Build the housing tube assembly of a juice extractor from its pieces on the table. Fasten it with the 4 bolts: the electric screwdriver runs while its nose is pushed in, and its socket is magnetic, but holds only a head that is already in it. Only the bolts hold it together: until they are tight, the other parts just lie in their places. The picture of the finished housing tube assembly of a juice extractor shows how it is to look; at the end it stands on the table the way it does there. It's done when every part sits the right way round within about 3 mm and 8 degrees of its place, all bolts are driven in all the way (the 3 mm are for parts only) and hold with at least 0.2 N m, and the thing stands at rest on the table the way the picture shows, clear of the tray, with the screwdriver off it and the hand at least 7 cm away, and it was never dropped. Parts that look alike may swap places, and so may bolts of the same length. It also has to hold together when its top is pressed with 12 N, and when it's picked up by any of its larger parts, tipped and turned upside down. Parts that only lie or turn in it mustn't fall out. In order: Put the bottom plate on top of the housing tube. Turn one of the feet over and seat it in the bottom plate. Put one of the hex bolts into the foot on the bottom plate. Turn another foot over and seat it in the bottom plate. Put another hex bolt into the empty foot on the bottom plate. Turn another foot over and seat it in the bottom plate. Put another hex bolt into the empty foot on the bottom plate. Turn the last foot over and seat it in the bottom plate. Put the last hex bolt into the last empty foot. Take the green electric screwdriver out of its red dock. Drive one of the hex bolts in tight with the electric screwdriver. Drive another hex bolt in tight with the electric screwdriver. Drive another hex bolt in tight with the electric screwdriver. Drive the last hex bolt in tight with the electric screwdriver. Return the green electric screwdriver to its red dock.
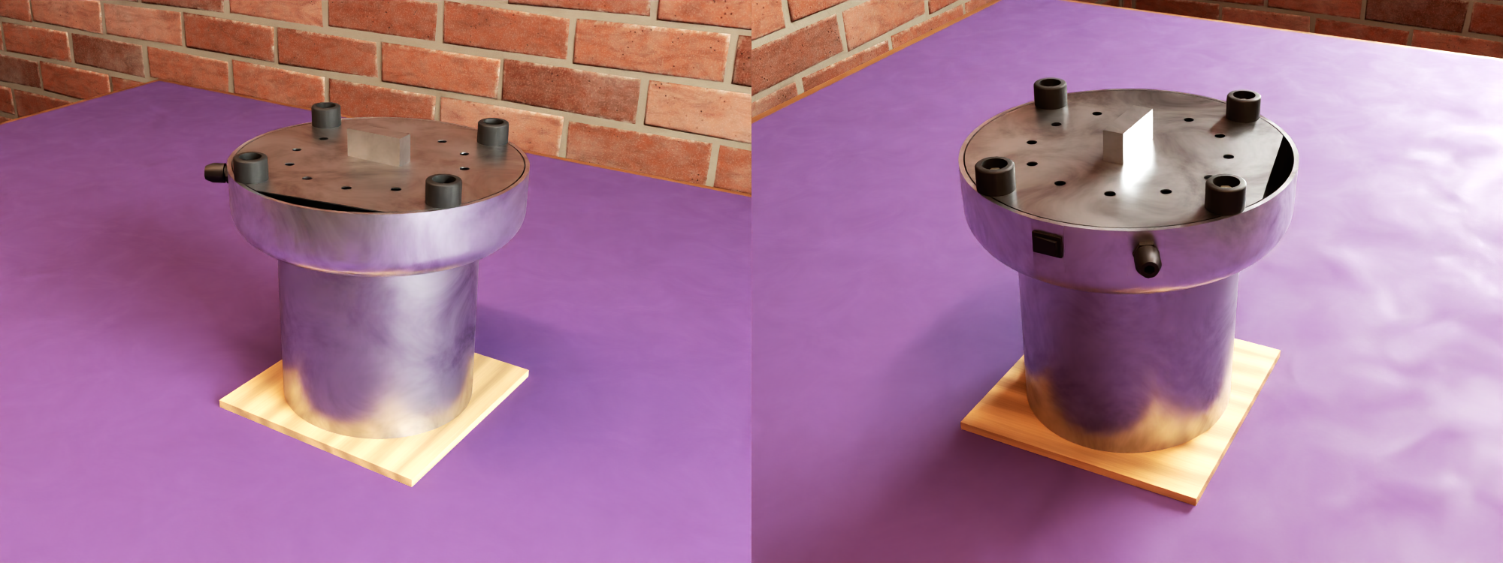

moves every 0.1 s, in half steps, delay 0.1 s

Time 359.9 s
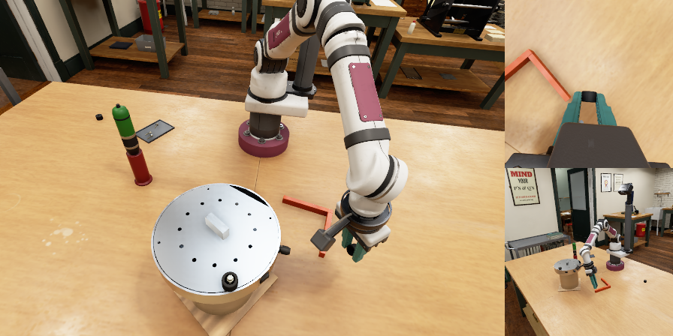C543 R552618321513599510538504407021

R409424485490506539500
R409422485488506538500
R409422485488506538500
R410424484488504538500
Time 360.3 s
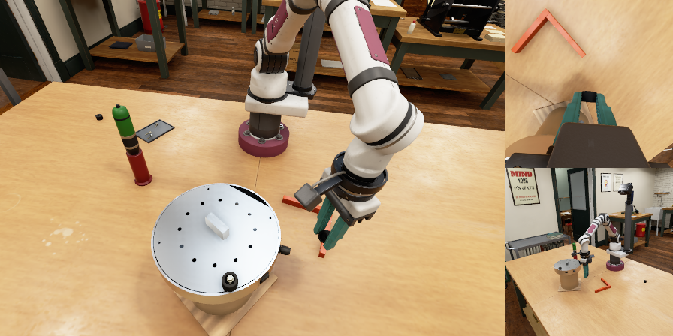C543 R531600317485599500532505405021

R409430485488506538500
R407438487488506538500
R405452486488506538500
R405464486487506540500
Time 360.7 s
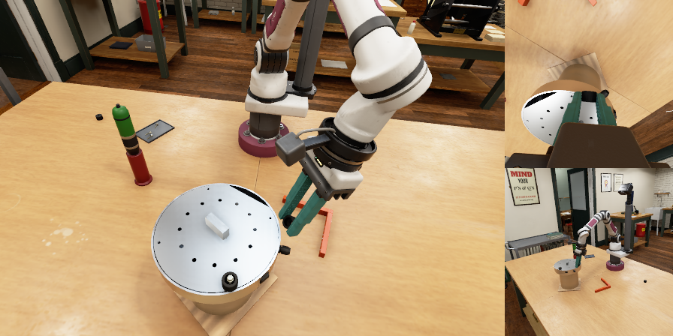C543 R515588315464593493528504404021

R405472486485506539500
R405478486485506539500
R404488483485506539500
R406496484487506540500
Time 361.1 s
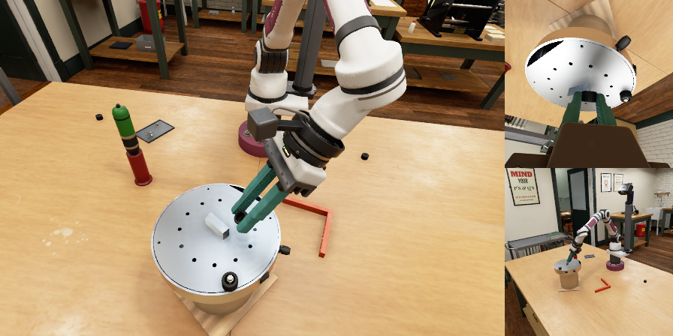C543 R495583312441579487523501403021

R405504486487504540500
R406512489485504539500
R414520491486504537500
R426524492488504532500
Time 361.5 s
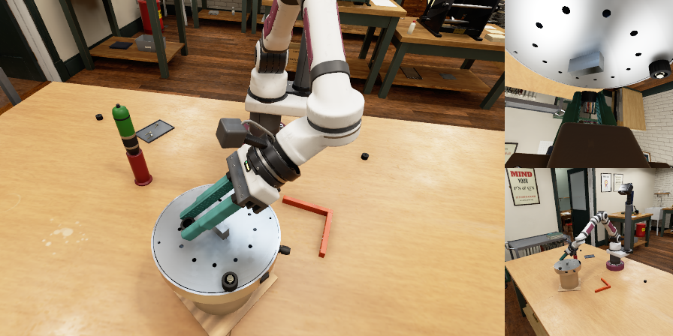C543 R476585309422560483520498402021

R445524492491504524500
R466522494494502517500
R484516498
R494510500
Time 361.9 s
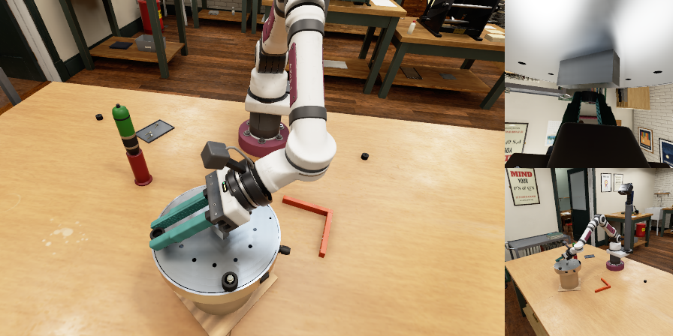C543 R466589307413546482518495402021

hold
hold
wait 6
R500502500
R501504498
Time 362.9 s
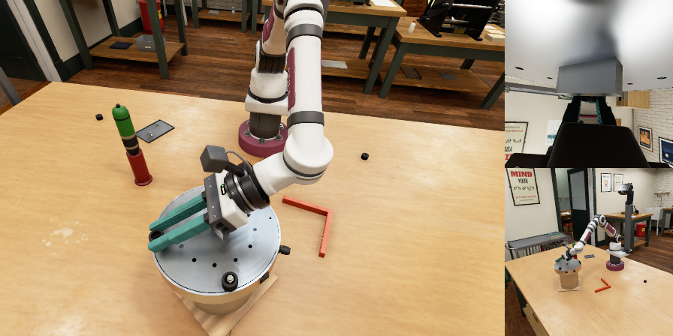C543 R465590307413546482518495402021

hold
R501502498
R500504500
hold
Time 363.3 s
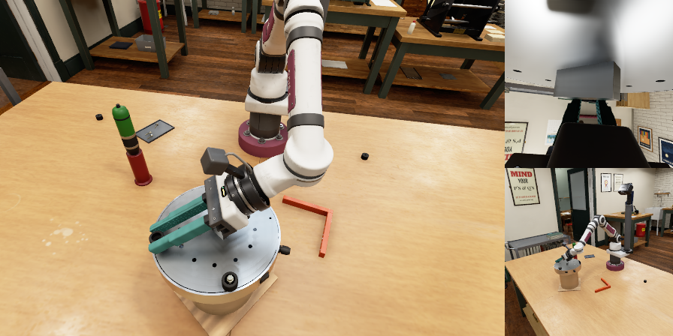C543 R465591307413546482518495402021

hold
hold
R498500499
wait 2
R502500501
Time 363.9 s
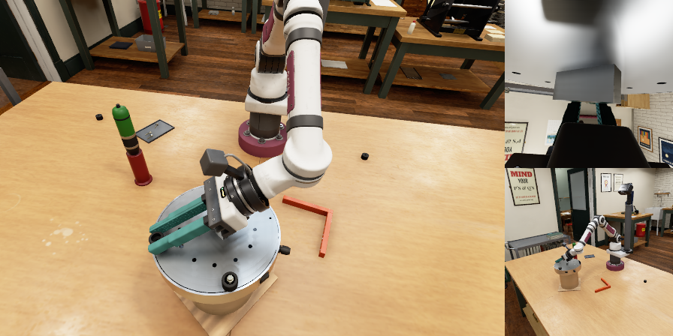C543 R465591307413546482518495402021

R502498501
hold
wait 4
R500500500500500500514
R500500500500500500513
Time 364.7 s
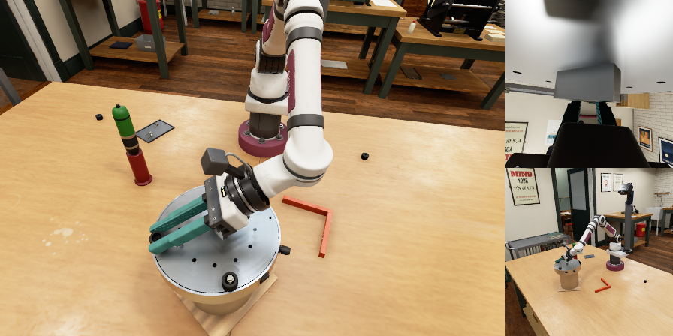C543 R465591307413546482518495402021

hold
hold
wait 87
R500498500
R502496501
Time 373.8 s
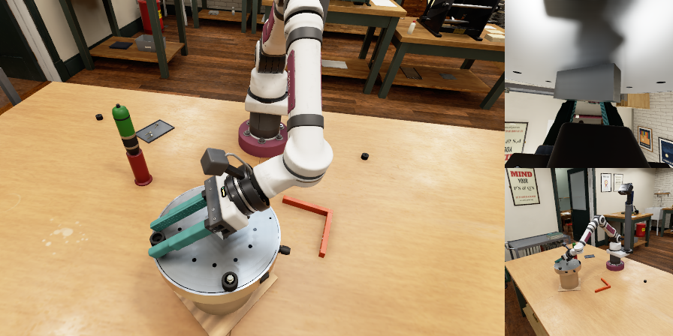C543 R465591307413546482518495402034

R502492501
R500486500
R497478503
R497474509498502499503
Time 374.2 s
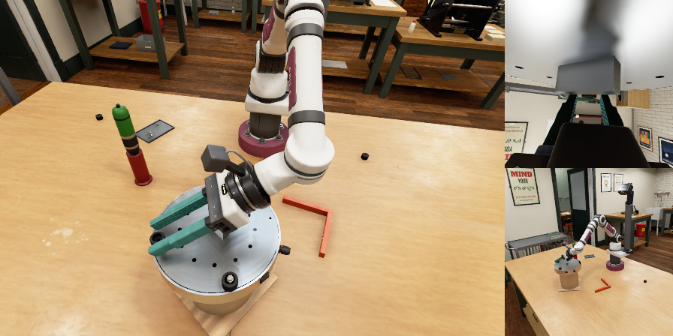C543 R465589307413546482518495402034

R492476522495508496500
R485480539494516493497
R480484561491522490500
R476488576488528487493
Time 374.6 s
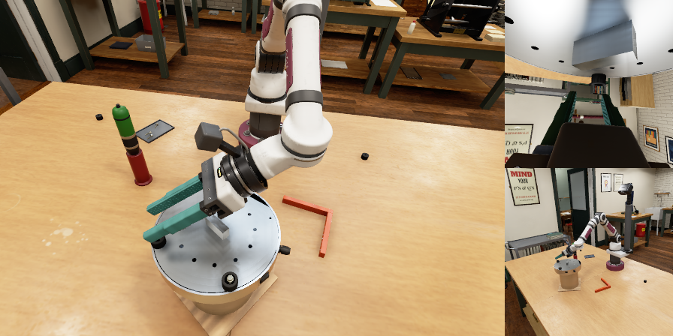C543 R464584312413547485513492401037

R470492585487532484500
R468494591485534484500
R468494593484534486500
R470494591486534486497
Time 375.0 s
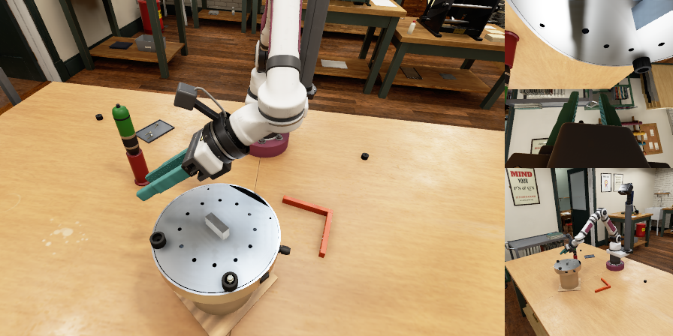C543 R459583329417555497491482402030

R471496594487534484500
R473496595487534484500
R474496593487534484500
R475494591487534484497
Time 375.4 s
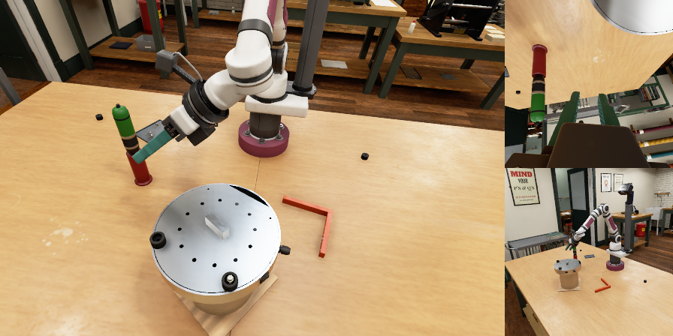C543 R453582350425565510464473411027

R474494593487534484500
R472494592487534484500
R472494592487534484500
R474496593487534484497
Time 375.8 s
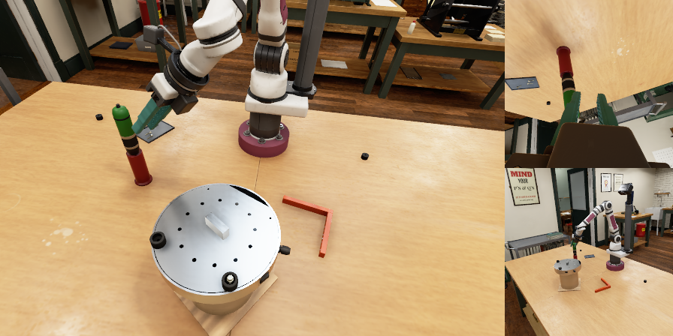C543 R448581366435574517445469423024

R475496591487534484500
R474496588486534486500
R475504585486534486500
R475518585487534484497
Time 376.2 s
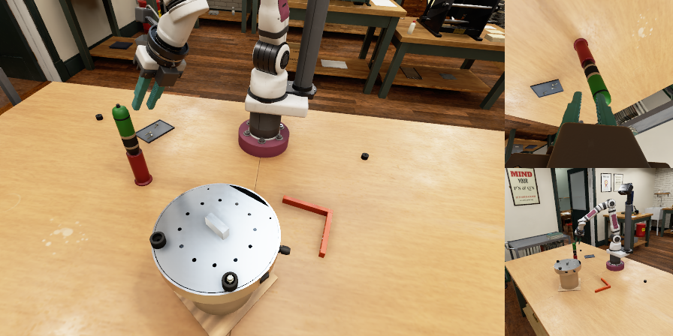C543 R443580386450584522423469444021

R476538583488532485507
R477556579490530488500
R476568576489528489500
R476574576488528487500
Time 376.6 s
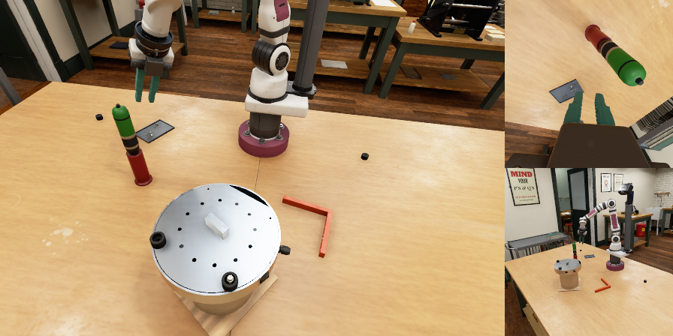C543 R438587400463590523411473463018

R477576574488528487500
R477574574489528489500
R477574574489528489500
R477576573490528488500
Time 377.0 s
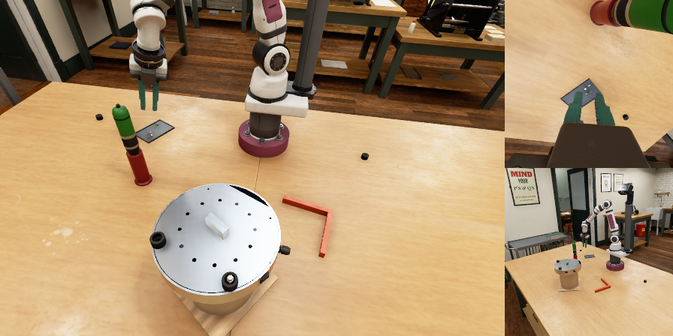C543 R433604417478595520403480486018

R478578571488528487500
R477578573487528489500
R477576574489528489500
R477574573489526489500
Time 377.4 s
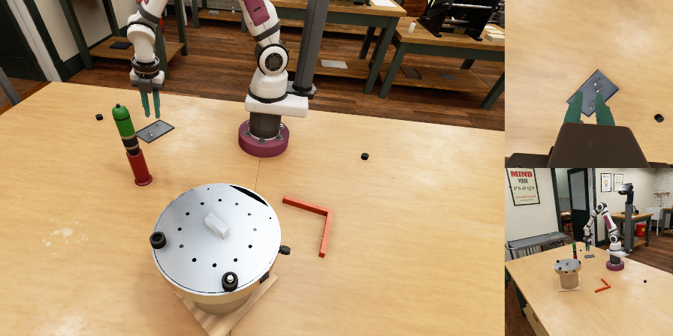C543 R429620431491599514401490507018

R480566565491524490500
R480558559493522491500
R485544546494518493500
R488530532495512496500
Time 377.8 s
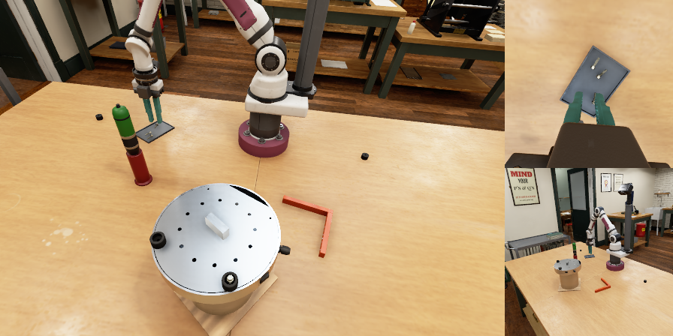C543 R425632442500600508403498522018

R493514519
R497506507
R499502502502500501500
hold
